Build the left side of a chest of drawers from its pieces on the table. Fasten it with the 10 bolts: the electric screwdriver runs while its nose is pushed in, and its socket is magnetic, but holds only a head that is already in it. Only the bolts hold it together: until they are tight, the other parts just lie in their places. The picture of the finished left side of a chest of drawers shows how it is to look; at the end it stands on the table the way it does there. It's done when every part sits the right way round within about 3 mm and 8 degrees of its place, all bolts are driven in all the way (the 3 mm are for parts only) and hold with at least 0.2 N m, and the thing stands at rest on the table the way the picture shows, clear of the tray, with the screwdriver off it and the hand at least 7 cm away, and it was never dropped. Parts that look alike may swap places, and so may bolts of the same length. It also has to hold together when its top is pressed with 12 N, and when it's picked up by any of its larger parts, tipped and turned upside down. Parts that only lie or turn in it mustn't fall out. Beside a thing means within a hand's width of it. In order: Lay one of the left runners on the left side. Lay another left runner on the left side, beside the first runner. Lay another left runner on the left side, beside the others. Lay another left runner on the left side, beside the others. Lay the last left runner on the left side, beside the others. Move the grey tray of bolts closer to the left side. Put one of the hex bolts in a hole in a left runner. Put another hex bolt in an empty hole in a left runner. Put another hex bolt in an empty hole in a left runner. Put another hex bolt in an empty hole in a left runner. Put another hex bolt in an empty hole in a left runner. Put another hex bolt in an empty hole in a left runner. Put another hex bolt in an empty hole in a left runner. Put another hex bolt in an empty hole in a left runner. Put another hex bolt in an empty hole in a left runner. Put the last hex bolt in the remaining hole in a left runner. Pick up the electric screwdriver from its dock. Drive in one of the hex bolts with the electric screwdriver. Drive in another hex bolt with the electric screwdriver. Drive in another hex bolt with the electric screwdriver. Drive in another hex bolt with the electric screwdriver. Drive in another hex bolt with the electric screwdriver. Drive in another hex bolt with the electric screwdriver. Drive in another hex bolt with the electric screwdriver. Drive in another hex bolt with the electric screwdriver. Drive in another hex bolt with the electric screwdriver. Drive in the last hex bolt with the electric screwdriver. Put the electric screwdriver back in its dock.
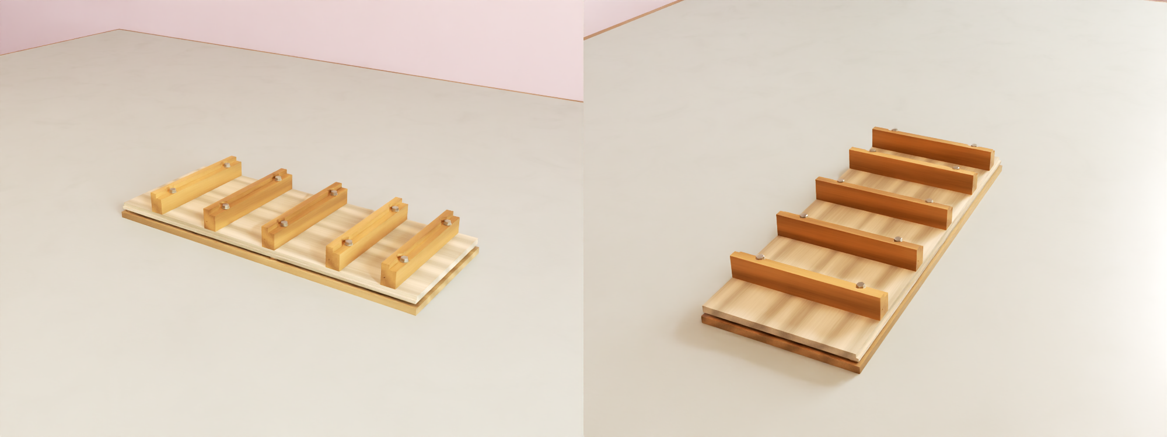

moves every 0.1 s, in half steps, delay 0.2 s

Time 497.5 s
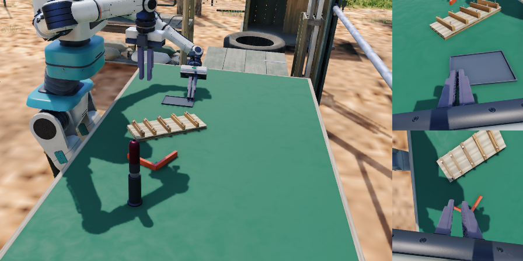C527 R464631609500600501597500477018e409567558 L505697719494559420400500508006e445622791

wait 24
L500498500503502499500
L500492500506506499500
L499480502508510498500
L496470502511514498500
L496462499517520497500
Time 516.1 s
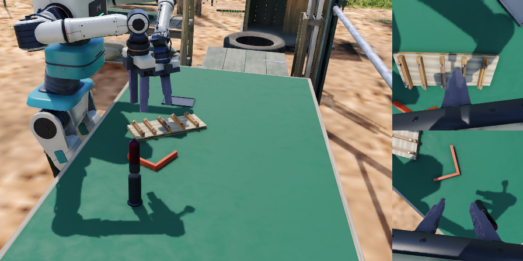C527 R465634554500600501553500415058e391579549 L482679661517596476581501559000e469581743

R502504407498522499500 L496500502508538503500
R503506420498516499500 L497500501508536503500
R504504433498512499500 L496502502508536503500
R503502445498508499500 L496500502509538501500
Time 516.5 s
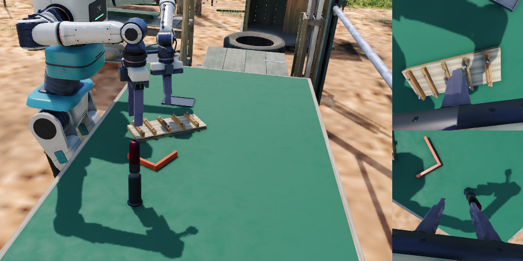C527 R464636533500600501535501406058e392578549 L481679662507597479594501534000e469582743

R503502456497506501500 L495500504509538501500
R501502469497504501500 L498500503507536500500
R499502483498502499500 L499502504507536500500
R498500492 L498500503508538498500e499500483
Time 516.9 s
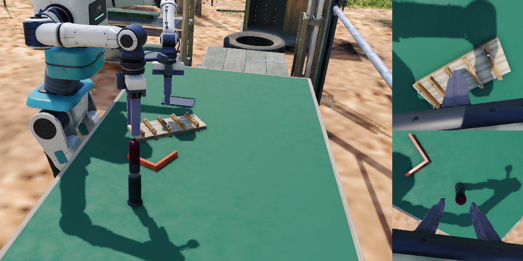C527 R465636521500600500529500404058e396578550 L481679662500599484600501506000e469584741

L496500502508536498500
L498502503508536498500
L499502504508536498500
L501500503507536497500
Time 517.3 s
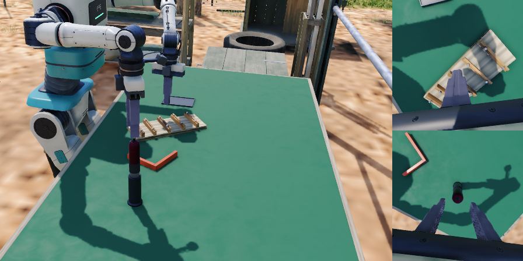C527 R465636520501600500529500404058e396577550 L480679663497600491598501478000e469585738

L501500503507536497500
L499500502505538496500e497494486
L499500502505538496500
L501500503504536498500
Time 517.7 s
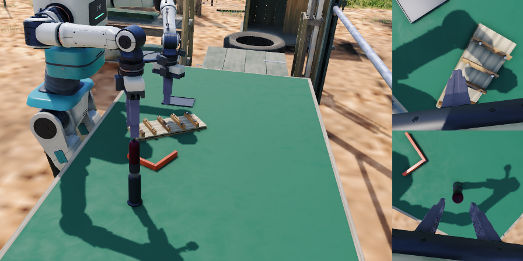C527 R465636520501600500529500404058e396577550 L480679663497600497587501451000e469586735

L499500502501536498500
L499502502501538498500
L499500502501538498500
L500500500500538500500
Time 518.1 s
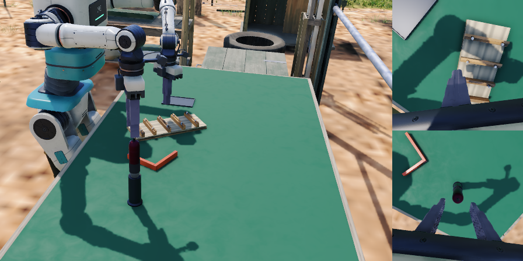C527 R465636520501600500529499404058e396578550 L480679664498600499570501428000e468586733

L500502500500536500500e500498500
L500502500500536500500
L497500501500538500500
L497500501500538500500
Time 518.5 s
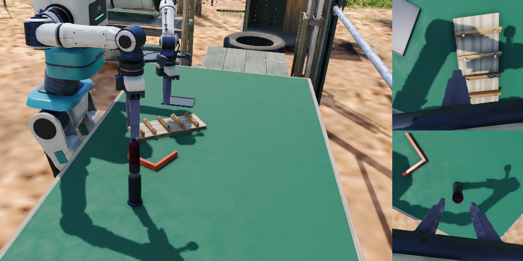C527 R465636520501600500529499404058e396578550 L480680664499600500546501411000e468587734

L499500502500538500500
L499502502500536500500
L499502502500536500500e500498500
L499500502500538500500
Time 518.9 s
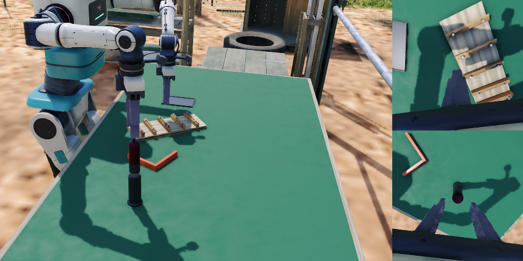C527 R465637520501600500529500404058e396578550 L480680664499600501518501402000e469587734

L498500499500538500500
L498500499498536499500
L500500500499536497500
L502500501498536492500
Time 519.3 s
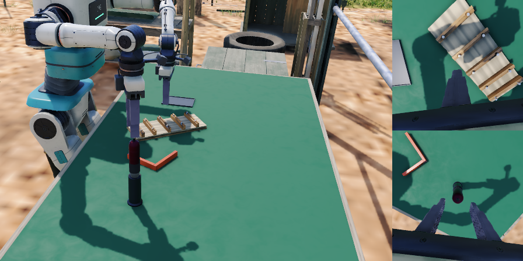C527 R465636520501600500529499404058e396577550 L479680664499600501489501401000e469588734

L503502499496536488500
L504500498494532484500e500484514
L504498498492528480500
L506498499488526478500
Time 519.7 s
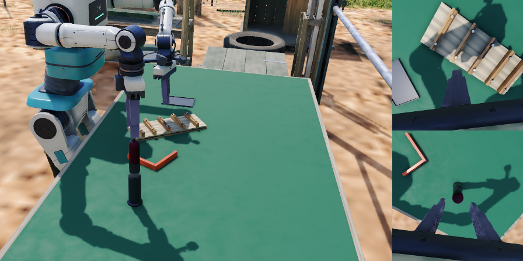C527 R465637520501600500529500404058e396577550 L480680664506600498462501407000e469587736

L507498497485524476500
L506498494482520473500
L506498492482518473500
L504496493481518475500
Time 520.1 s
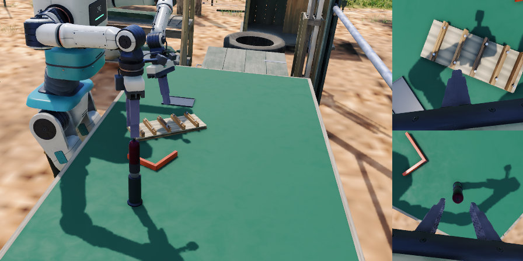C527 R465636520501600500529500404058e396578550 L481679663523596486445501417000e469584741

L504496493478520476500
L504496493478520476500
L503494492478518476500
L503494492477518477500
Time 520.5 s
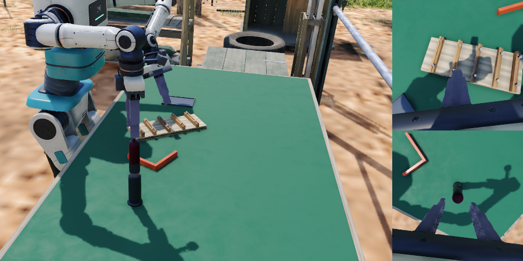C527 R465636520501600500529500404058e396578550 L482679661538586467433500426000e469585749

L502494489476520479500
L502498489476522479500
L501500488475522481500
L502504487475522483500
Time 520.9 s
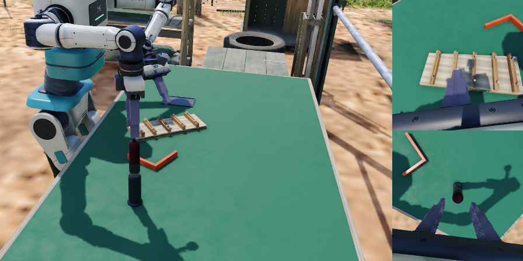C527 R465636520501600500529500404058e396578550 L482677660545572446423500436000e468593760

L504510483477522484500
L502518482482522488500
L501524481486522493500
L499524483489520495500
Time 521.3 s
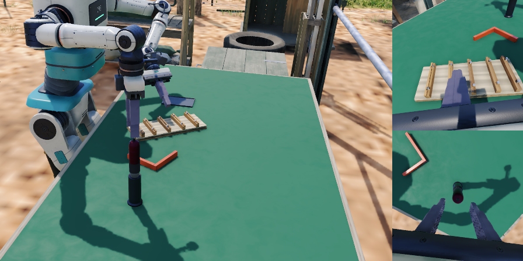C527 R465636520501600500529500404058e396578550 L483679656542555428413500450000e463606771

L501522488493516496500
L501516491497510498500
L500510493497506501500
L501506496
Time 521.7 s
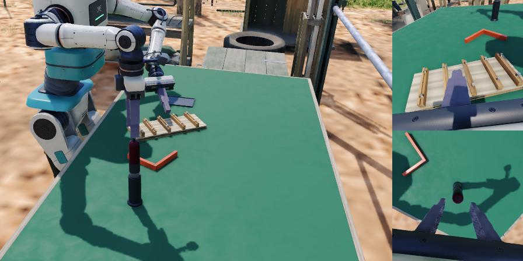C527 R465636520501600500529500404058e396578550 L483684653533549419407501462000e459616774

hold
hold
hold
hold
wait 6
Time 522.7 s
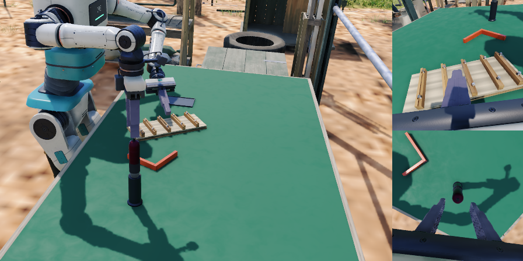C527 R465636520501600500529500404058e396578550 L483685652532548418407500464000e458618774

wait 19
R503506499
R503514499
R502528501
R502546501
R503564502500502500495
R502578501e501514498
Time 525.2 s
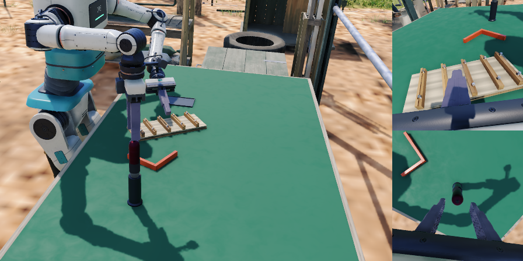C527 R465640520501600500529499404058e396579550 L483685652532548418407500464000e458618774

R500580500500500500500
R501570498
R501560498
R501550498
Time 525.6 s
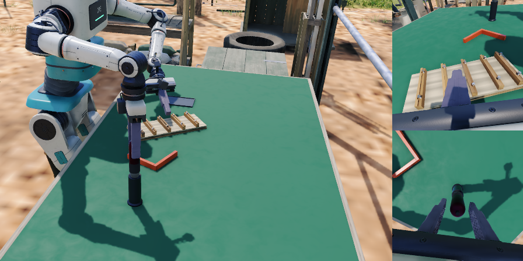C527 R466656520500600500528500404053e397582550 L483685652532548418407500464000e459618774

R500536500
R500522500
R500512500
hold
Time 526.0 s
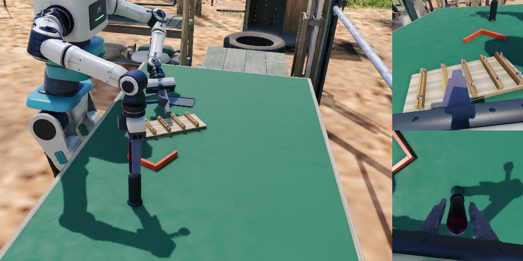C527 R466667520500600500528500404053e398586550 L483685652532548418407500464000e459618774

hold
R500498500500500500460
R500500500500500500460
R500500500500500500460
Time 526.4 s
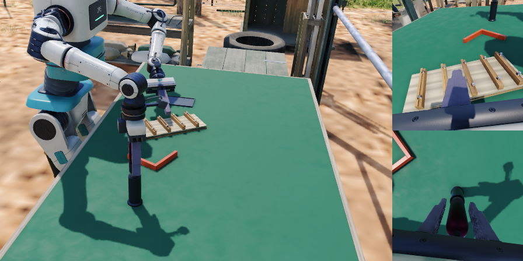C527 R466669520500600500528500404053e398586550 L483685652532548418407500464000e459618774

R500500500500500500460
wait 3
R501500498500500500500
hold
hold
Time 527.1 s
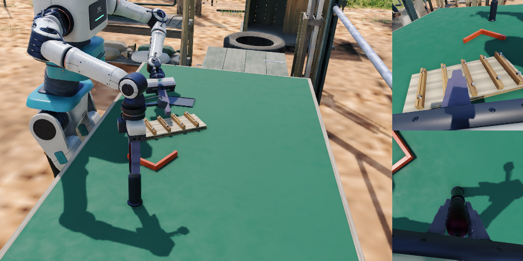C527 R466669520500600500528500404033e398586550 L483685652532548418407500464000e459618774

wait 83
R501496498 L498502499
R503486499 L498508499
R503470499 L498514499
R501450503 L499518502
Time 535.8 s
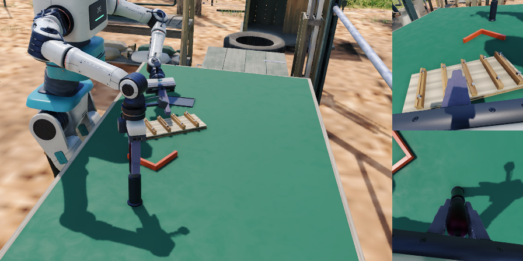C527 R466668520500600500528500404033e399586550 L483686652532548418407500464000e459618774

R499432502 L499522502500502500500
R500418500 L500520500
R500412500 L500518500
R499412502 L500512500
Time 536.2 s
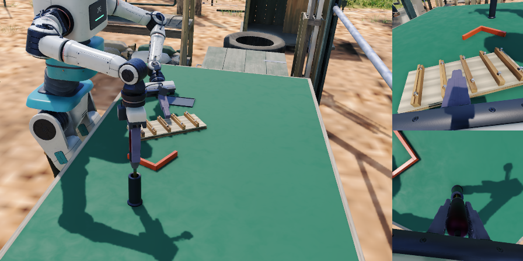C527 R466656520500600500528500404033e397584549 L483690652531548418406500465000e457621774

R499426516500496500500e498472503 L499508502
R502450544499490502500
R503470574499486502500
R504486594500482500500
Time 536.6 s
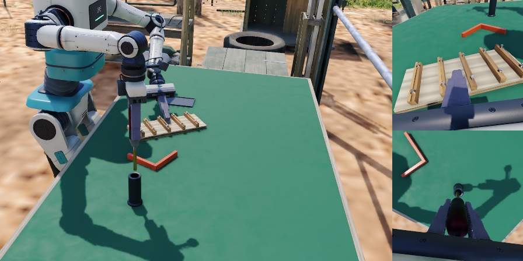C527 R466639522501600500530499405033e396579550 L482692652531548418406500465000e456624774

R504496602503478499500
R504502602503478499500 L500500500
R506504603502478501500
R509504602502478501500
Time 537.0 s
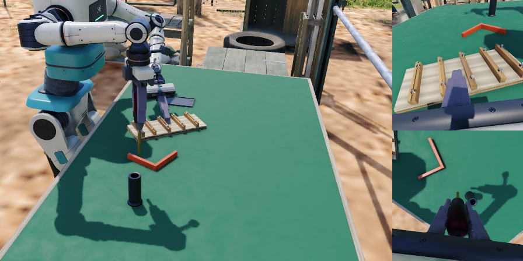C527 R467637543501600499544499410033e392578549 L482692652531548418406500465000e456624774

R508504604502478501500e518484505
R508502604503478499500
R506502605503478499500
R505502607502478501500
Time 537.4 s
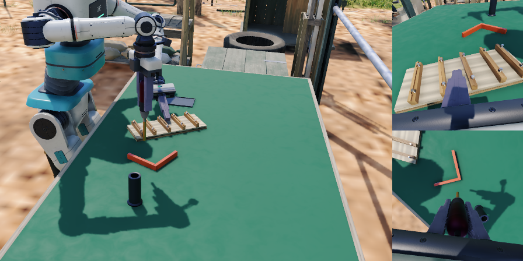C527 R468638565500600499558499419033e395577550 L483692652531548418406500465000e456624773

R508500607502480501500e542476521
R509500605502480501500
R510500603503478499500
R509500602503478499500
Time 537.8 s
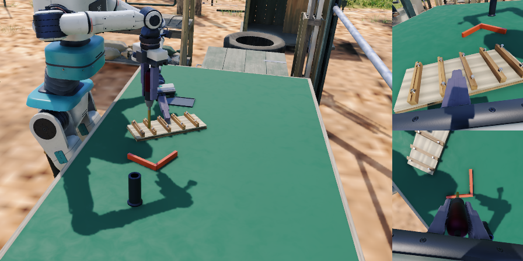C527 R470639589500600499571500429033e403573553 L482692652531548418406500465000e456624773

R506502603500478500500e555474537
R506500603500478500500
R505500604503478499500
R506500605503478499500e558480553
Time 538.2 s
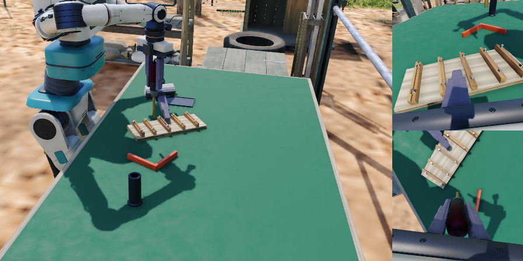C527 R472639612500600499582499443033e415567561 L483692652531548418406500465000e456624773

R507500601500480500500
R506502595500482500500
R505508585501482498500
R504512573503482499500
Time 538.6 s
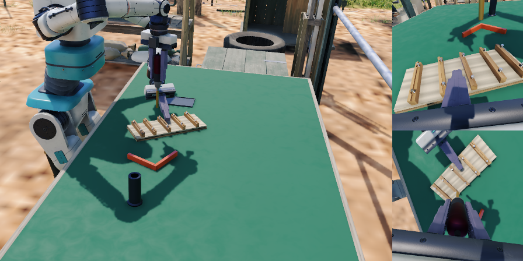C527 R473640635500600499590500457033e428563573 L482692652531548418406500465000e456624773

R503520557503484499500
R503528543501486498500e524506533
R502534530500486500500
R500536514500490500500
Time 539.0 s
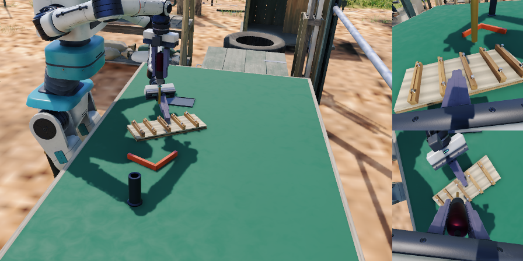C527 R474644650500600500595500469033e438564584 L482692652531548418406500465000e456624773

R499532504501492498500
R498522499
R498510499500498500500
hold
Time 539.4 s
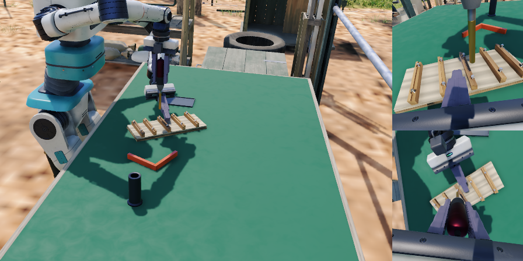C527 R474652653501600500597499476033e441567588 L482692652531548418406500465000e456624773

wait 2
R500498500
hold
L500502500
L500506500
L500510500
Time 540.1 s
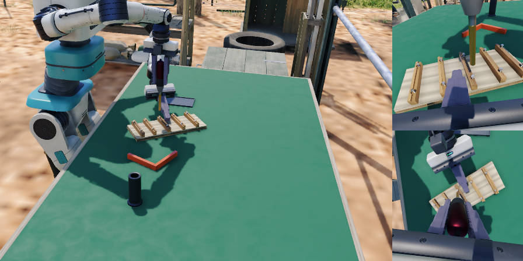C527 R474653653500600500597500476033e441567587 L482692652531548418406500465000e456624774

L500512500
L500514500
L499516502
L498518503
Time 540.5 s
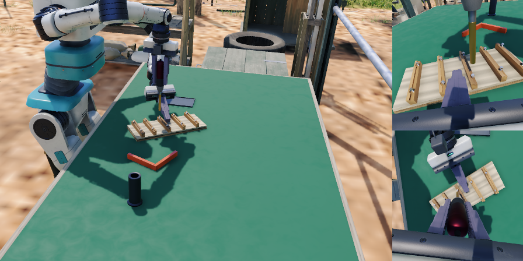C527 R474653653500600500597500476033e441567587 L483693652531547418406500465000e455626773

hold
hold
hold
hold
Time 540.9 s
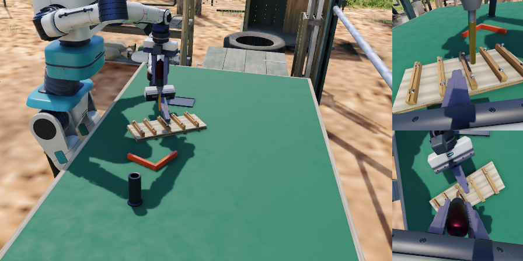C527 R474653653500600500597500476033e441567587 L483693652531546417406500465000e454627774

hold
hold
hold
hold
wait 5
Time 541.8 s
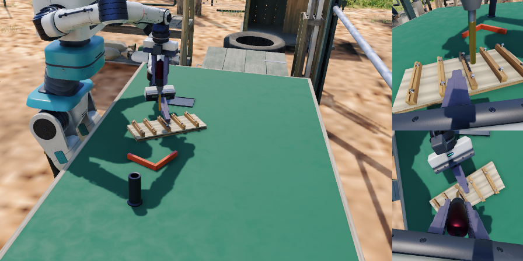C527 R474653653500600500597500476033e441567587 L483693652531546417406500465000e454627774

hold
hold
hold
hold
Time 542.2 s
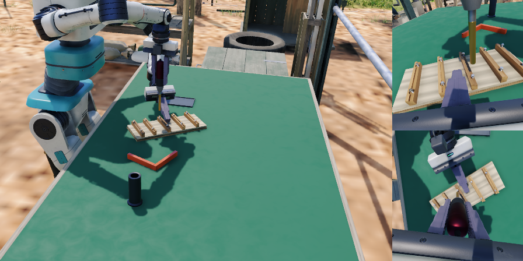C527 R474652653500600500597500476033e441567587 L483693652531546417406500465000e454627774

hold
hold
hold
hold
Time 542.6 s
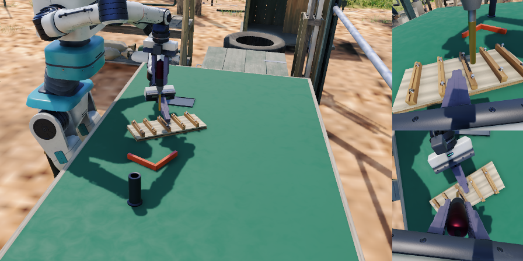C527 R474652653500600500597500476033e441567587 L483693652531546417406500465000e454627774

hold
hold
hold
hold
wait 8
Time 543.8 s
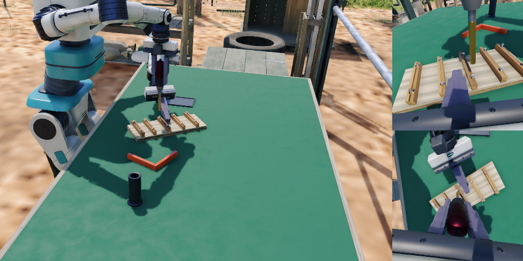C527 R474652653500600500597500476033e441567587 L483693652531546417406500465000e454627774

hold
hold
hold
hold
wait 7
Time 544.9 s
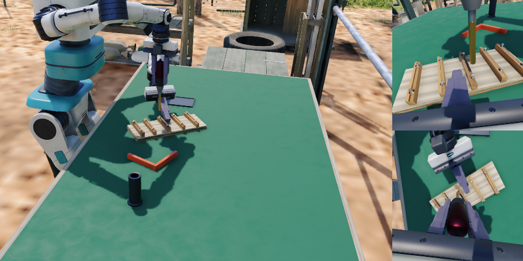C527 R474652653500600500597500476033e441567587 L483693652531546417406500465000e454627774

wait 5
R503506499
R502514501
R501522503
R501528503 L498520506
R502524501
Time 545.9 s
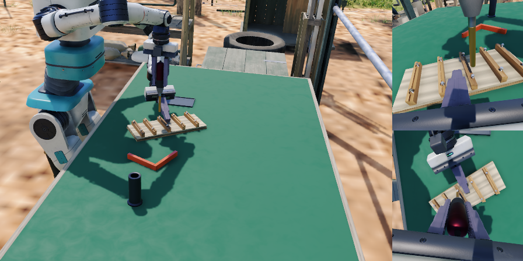C527 R474655653500600500597500476033e442568588 L483693652531546417406500465000e454627774

R502514501
R503506499
hold
hold
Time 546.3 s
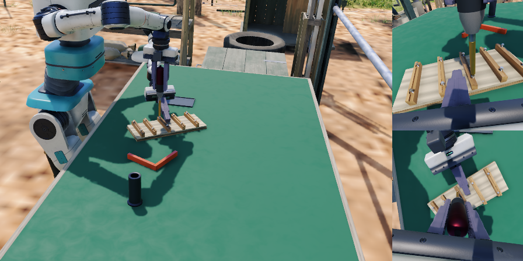C527 R474659653500600500597500476033e443571588 L483693652531546417406500465000e454627774

hold
hold
hold
R500500500
R500502500
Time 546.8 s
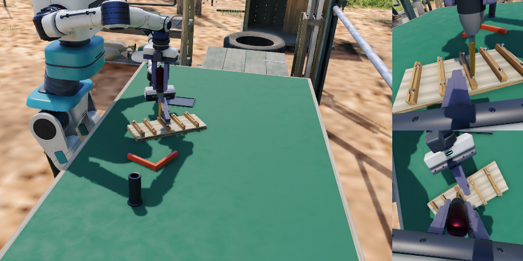C527 R474659653500600500597500476033e443571588 L483693652531546417406500465000e454627774

R500504500
R500504500
R500504500
R500504500
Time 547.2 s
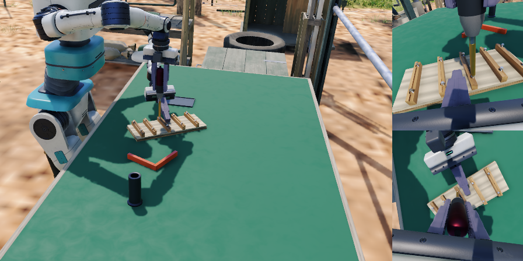C527 R474660653500600500597500476033e443571588 L483693652531546417406500465000e454627774

R501506498
hold
hold
R501506498
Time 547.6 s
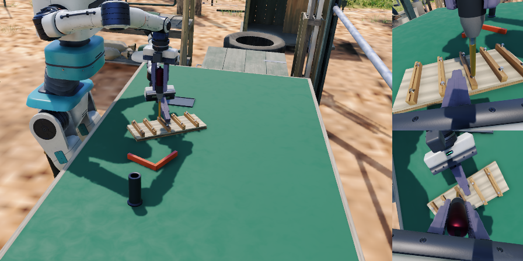C527 R474660653501600500597499476033e443571588 L483693652531546417406500465000e454627774

hold
hold
R501506498
R501508498
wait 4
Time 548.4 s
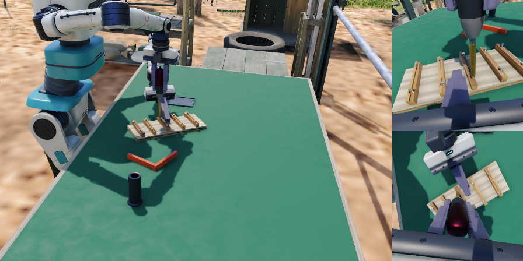C527 R474661653500600500597500476033e443572588 L483693652532546417406501465000e454627774

R498506496
R498508496
hold
hold
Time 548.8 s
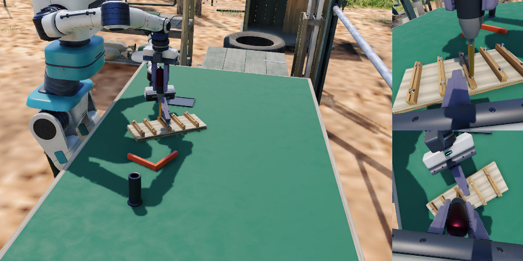C527 R474661653502600500597499476033e443571588 L483693652531546417406500465000e454627774

hold
hold
R498508496
R501508498
